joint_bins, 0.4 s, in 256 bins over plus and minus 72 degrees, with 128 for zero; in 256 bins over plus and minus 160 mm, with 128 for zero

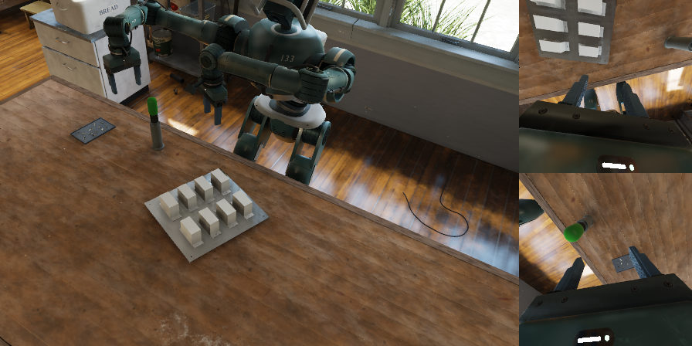R joints 126 73 -109 101 -77 103 -47, 409 -401 283, 1 0 -100, 96 -26 1, 82. L joints 112 6 -91 91 -67 89 59, 377 -63 279, -1 -2 -100, -45 -89 3, 60. Torso joints 346. Base. Camera 1295 606 1091, -65 -34 -68, -51 86 5

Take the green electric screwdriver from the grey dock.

128 128 128 128 128 128 128 189 130 125 128 127 129 130 132 140 128 128 128 128
